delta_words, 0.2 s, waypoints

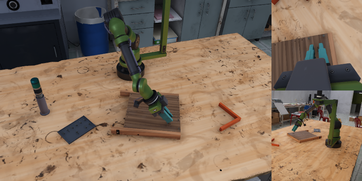R 149 784 759, 60 80 -7, -11 0 -99, 15. Camera 857, 0 64 77, 100 0 0

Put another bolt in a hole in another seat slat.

R left 3 down 16 near 1 tipnear 1 cw 1 tipright 8 open 7
